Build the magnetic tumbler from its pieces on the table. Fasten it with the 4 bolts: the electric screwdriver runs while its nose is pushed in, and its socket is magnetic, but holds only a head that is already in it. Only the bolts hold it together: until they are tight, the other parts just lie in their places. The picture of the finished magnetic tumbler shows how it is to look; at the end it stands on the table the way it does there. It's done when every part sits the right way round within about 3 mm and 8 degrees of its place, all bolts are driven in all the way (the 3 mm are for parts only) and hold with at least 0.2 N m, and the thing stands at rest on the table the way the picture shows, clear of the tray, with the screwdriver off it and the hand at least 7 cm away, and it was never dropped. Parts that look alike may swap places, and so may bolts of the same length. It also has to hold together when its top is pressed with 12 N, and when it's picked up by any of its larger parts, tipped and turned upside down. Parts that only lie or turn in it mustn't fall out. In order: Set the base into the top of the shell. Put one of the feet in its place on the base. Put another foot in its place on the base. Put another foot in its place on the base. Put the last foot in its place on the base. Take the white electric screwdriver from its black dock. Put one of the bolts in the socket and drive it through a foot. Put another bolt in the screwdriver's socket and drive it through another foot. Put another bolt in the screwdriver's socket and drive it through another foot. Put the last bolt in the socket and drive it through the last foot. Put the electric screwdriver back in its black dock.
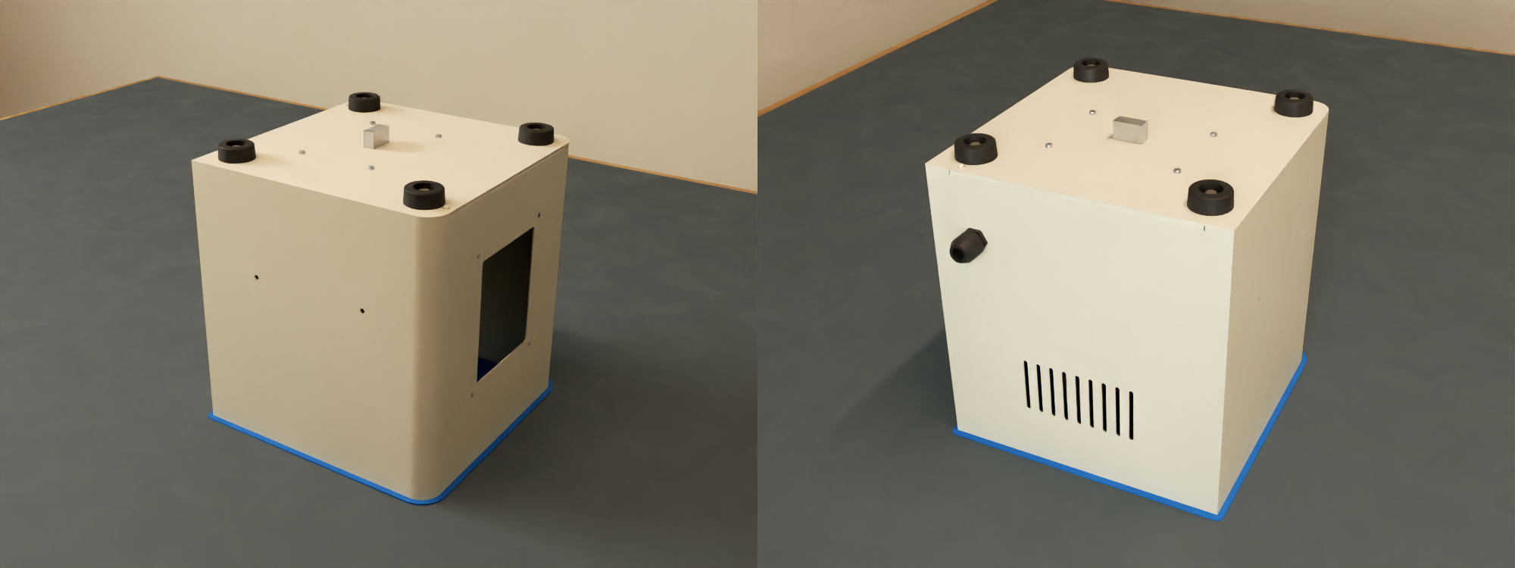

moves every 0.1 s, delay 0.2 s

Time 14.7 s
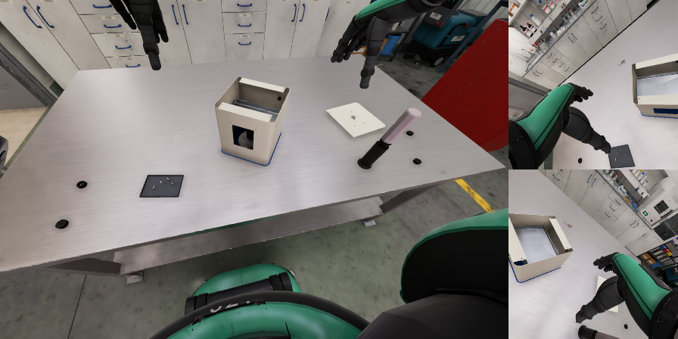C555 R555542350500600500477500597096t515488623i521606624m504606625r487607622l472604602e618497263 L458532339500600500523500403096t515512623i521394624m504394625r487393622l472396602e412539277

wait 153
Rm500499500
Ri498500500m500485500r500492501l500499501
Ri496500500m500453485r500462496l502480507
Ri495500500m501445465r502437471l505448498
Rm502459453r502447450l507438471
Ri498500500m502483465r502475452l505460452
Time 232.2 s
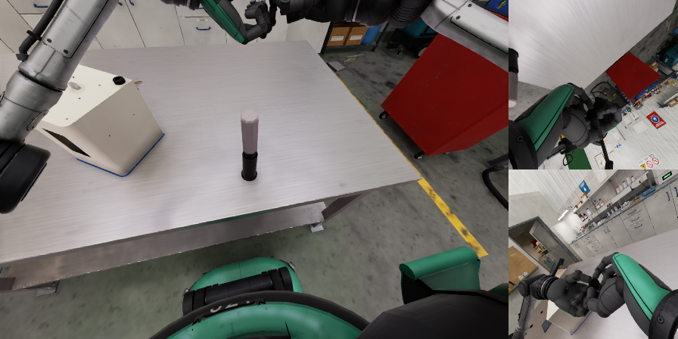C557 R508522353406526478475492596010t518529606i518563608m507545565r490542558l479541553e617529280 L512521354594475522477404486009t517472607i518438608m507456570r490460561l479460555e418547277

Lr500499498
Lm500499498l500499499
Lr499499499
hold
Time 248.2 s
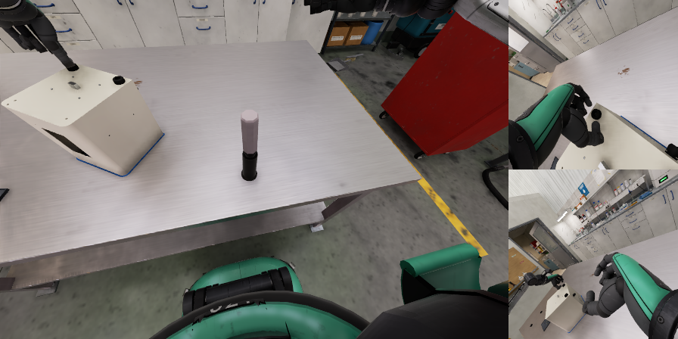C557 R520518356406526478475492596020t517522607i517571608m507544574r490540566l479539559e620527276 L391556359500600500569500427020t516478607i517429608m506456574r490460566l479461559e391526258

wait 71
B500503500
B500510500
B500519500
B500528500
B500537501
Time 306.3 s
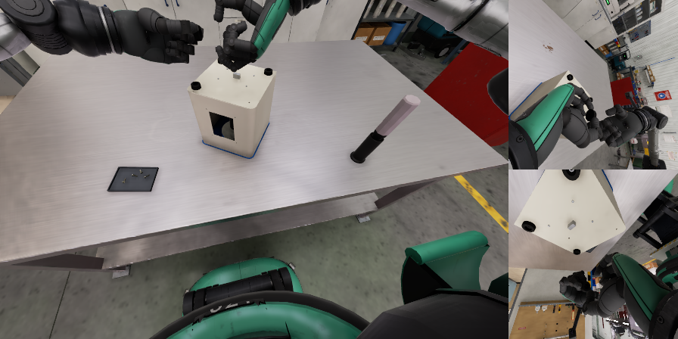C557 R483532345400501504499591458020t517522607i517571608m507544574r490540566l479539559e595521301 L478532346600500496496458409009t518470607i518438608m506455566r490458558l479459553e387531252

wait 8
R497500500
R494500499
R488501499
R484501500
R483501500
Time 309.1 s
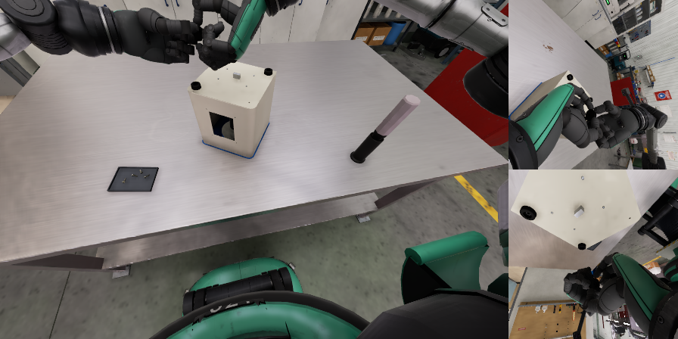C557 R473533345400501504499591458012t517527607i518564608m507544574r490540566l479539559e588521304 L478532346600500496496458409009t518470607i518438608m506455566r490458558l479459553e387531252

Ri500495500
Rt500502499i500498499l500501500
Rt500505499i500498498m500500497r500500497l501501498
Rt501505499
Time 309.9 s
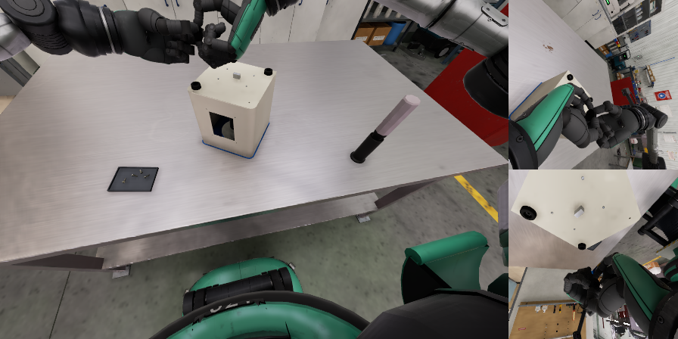C557 R473533345400500504499591458009t518529607i518562608m507544570r490540562l479539556e588521304 L478532346600500496496458409009t518470607i518438608m506455566r490458558l479459553e387531252

Rm500500497r500501498
Rm500500497r500501498l500501498
Lt499499499
Rr500501499
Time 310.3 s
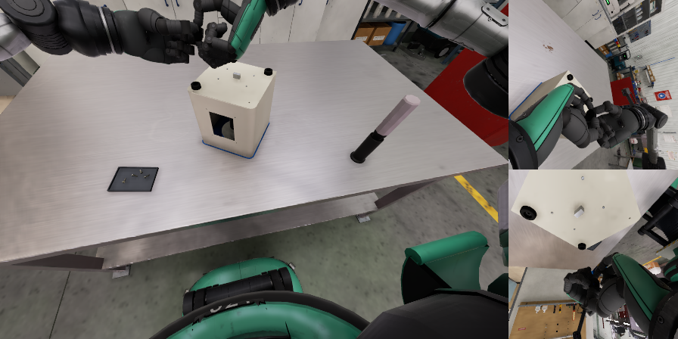C557 R473533345400501504499591458009t518529607i518562608m507544566r490541559l479540554e588520304 L478532346600500496496458409009t518470607i518438608m506455566r490458558l479459553e387531252

hold
hold
hold
Ri500496499
hold
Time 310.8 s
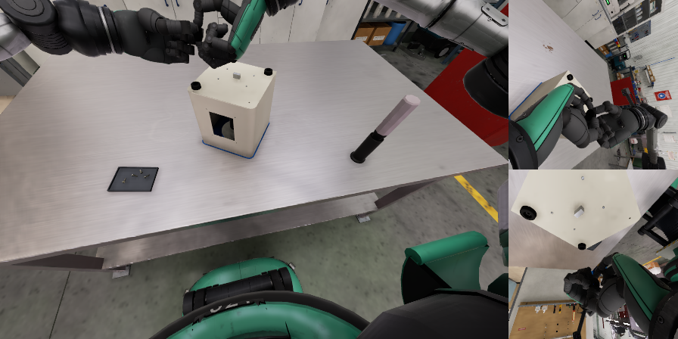C557 R473533345400501504499591458009t518529607i518562608m507544565r490542558l479540553e588521304 L478532346600500496496458409008t517470606i518438607m506455566r490458558l479459553e387531252

hold
hold
Li501503499
Li500501500
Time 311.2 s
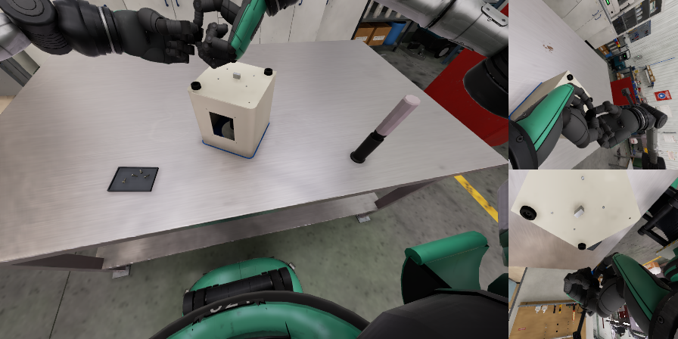C557 R473533345400501504499591458009t518529607i518562608m507544565r490542558l479540553e588521304 L478532346600500496496458409008t517470606i518438608m506455566r490458558l479459553e387531252

Lt500501500i500499500
Rt499502498 Lt500502500i500498500
Lt500503500
Lt500503500i500498499
Lt499506501i499493500m500500502r500500502l500500501
Lt500505500i499493500m500501505r500501504l500501504
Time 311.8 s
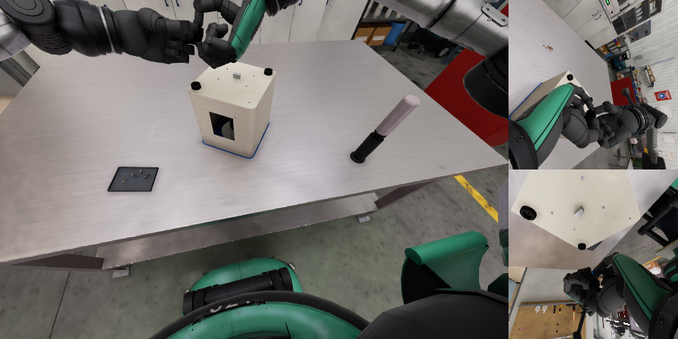C557 R473533345400501504499591458009t517529606i518562609m507544565r490542558l479540553e588521304 L478532346600500496496458409013t517473606i518436607m506455566r490458558l479459553e387531252

Lt500503500m500500506r500501505
Lm500501505r500501505l500501504
Lm500500504r500500502
Lr500500502l500500502
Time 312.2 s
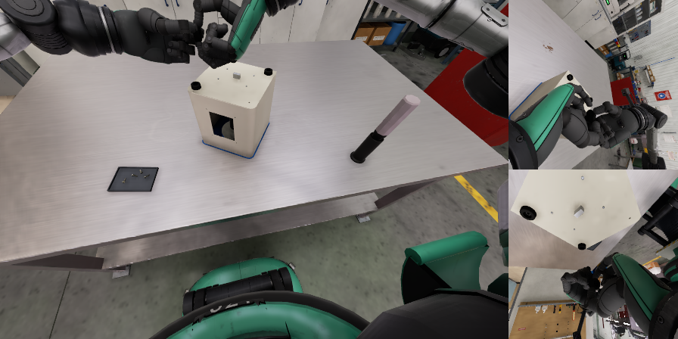C557 R473533345400501504499591458009t517529606i518562609m507544565r490542558l479540553e588521304 L478532346600500496496458409020t517478606i517429607m506456572r490460564l479461557e387531252

Ri501495498
hold
hold
hold
hold
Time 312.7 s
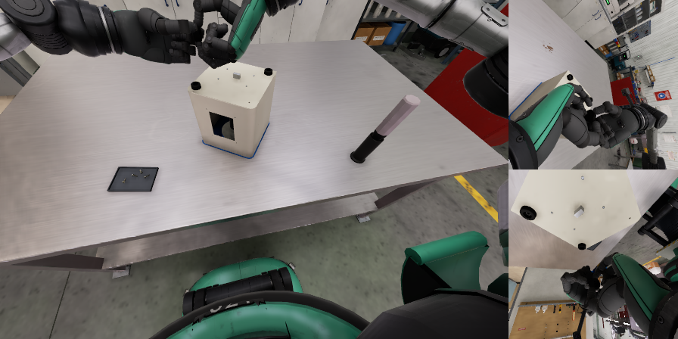C557 R473533345400501504499591458009t517529606i518562609m507544565r490542558l479540553e588521304 L478532346600500496496458409020t517478606i517429607m506456574r490460566l479461559e387531252

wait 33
R501499500
R504498500503497500500t500501499
R507498501506494500500 L499500500
R509499501509491500500
R511499500512488500500 L498499500
R512500500516484499500
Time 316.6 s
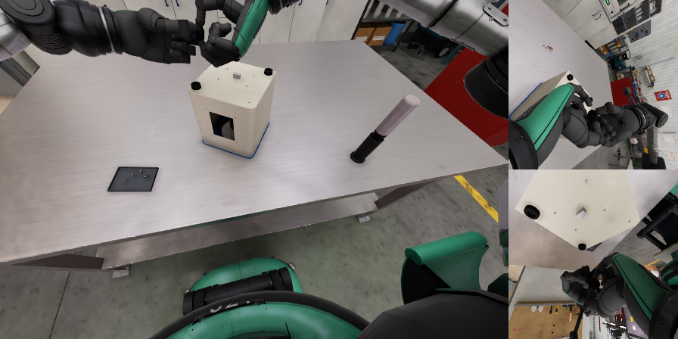C557 R476532345400500496502594465009t517529607i518562608m507544565r490542558l479540553e589521304 L478532346600500496496458409020t517478606i517429607m506456574r490460566l479461559e387531252

R511501500518482499500 L498499499
R510501500519481499500e495496502 L497500499
R510502500520481499500 L496500500
R510502499520481499500 L496499500
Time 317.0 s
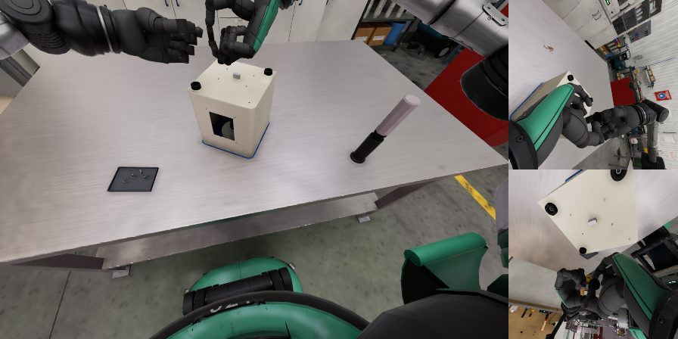C557 R480533345404504474508599487009t517529607i518562608m507544565r490542558l479540553e587521305 L477532346600500496496458409020t517478606i517429607m506456574r490460566l479461559e386532251

R509503498519480499500 L497499500
R509504498519480499500 L497499500
R508505498520481499500 L496500500
R508505497520481499500 L495500500
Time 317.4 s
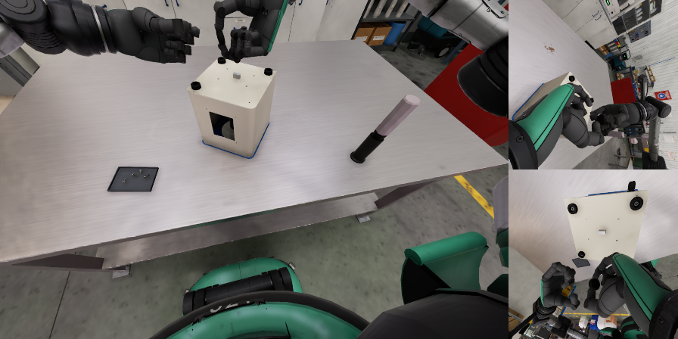C557 R486535343417518447507597523009t517529607i518562608m507544565r490542558l479540553e585520305 L475532346600500496496458409020t517478606i517429607m506456574r490460566l479461559e386532251

R507504497519481498500 L496500499
R507504497519481498500e499495500 L496500499
R507505497520480499500 L496500500e499497499
R506506497520480499500 L496500501
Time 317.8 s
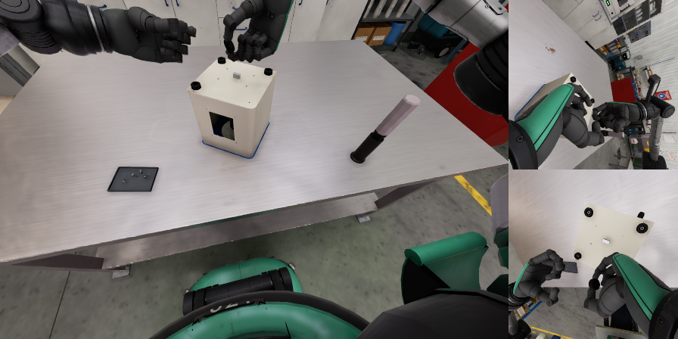C557 R490538342435537434497586551009t517529607i518562608m507544565r490542558l479540553e585519306 L474532346600500496496458409020t517478606i517429607m506456574r490460566l479461559e386532250

R506505496520481499500 L497499500500500500500
R506507496519481499500 L496500500
R505507496519481499500 L495499500
R505508496520481499500 L495500500
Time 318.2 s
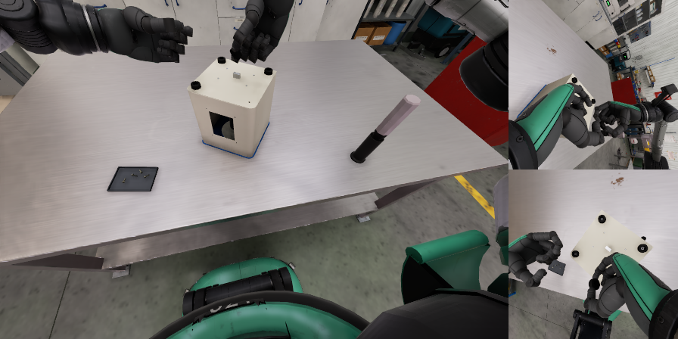C557 R493541340455558432480568571009t517529607i518562608m507544565r490542558l479540553e586519305 L472532346600500496496458409020t517478606i517429607m506456574r490460566l479461559e385532249

R505508496520481499500 L496500500
R505508495519480499500 L496499500
R505508494519480499500e509499495 L496499500
R504509494519481499500 L496500500
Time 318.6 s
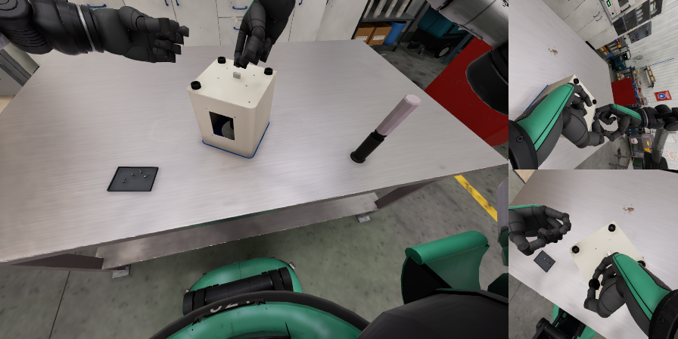C557 R496546339475577441458546578009t517529607i518562608m507544565r490542558l479540553e589520304 L470532346600500496496458409020t517478606i517429607m506456574r490460566l479461559e385532249

R504509494520481499500 L496500499
R503510495520481499500 L496500499
R503510495519481499500 L497499500
R503511495519481499500 L497499500
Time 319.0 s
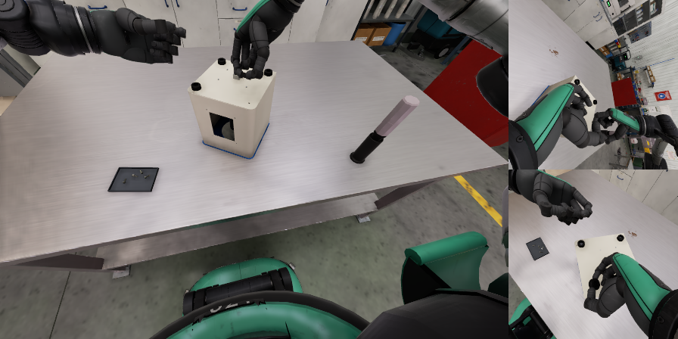C557 R498551338491592462436524573009t517529607i518562608m507544565r490542558l479540553e593521302 L468532346600500496496458409020t517478606i517429607m506456574r490460566l479461559e385532248

R502511496519481500500 L497499500
R502510496517482500500 L497499500
R502511496514485499500 L498499500
R501510497511489499500 L498499500
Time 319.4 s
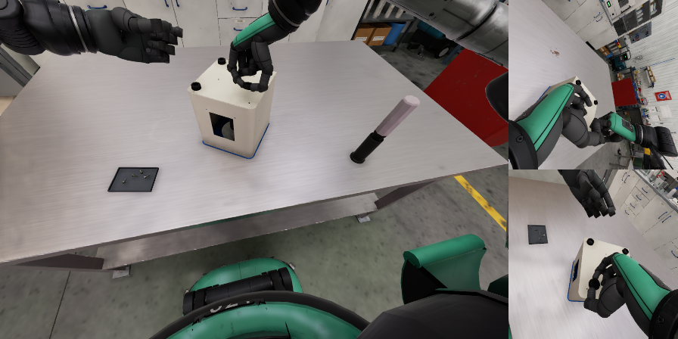C557 R500556337499599487417506556009t517529607i518562608m507544565r490542558l479540553e598524299 L467532346600500496496458409020t517478606i517429607m506456574r490460566l479461559e385533248

R501508498507493500500 L498499500
R501504499504496500500t499502499
R500502499 L499500499
R500501500
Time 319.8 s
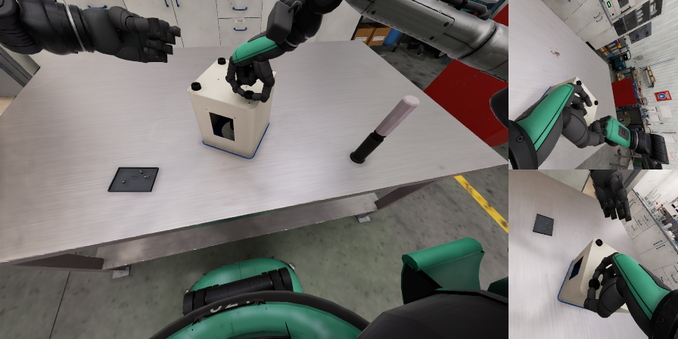C557 R500559337500600499411501546009t517529607i518562608m507544565r490542558l479540553e600526297 L466532346600500496496458409020t517478606i517429607m506456574r490460566l479461559e384533248

R500501500
hold
hold
R500500499
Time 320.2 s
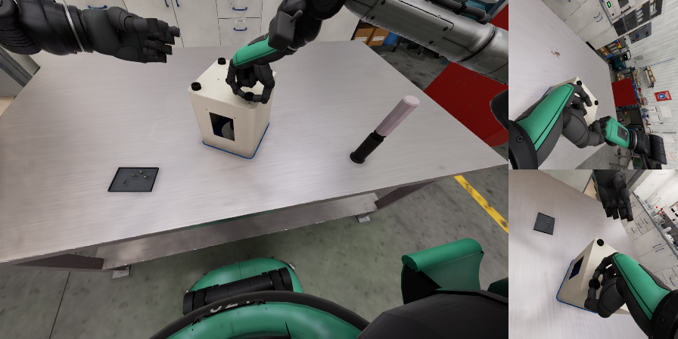C557 R500560337500600500411500546009t516529607i518562608m507544565r490542558l479540553e600526298 L466532346600500496496458409020t517478606i517429607m506456574r490460566l479461559e384533247

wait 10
Rt501502498
hold
hold
hold
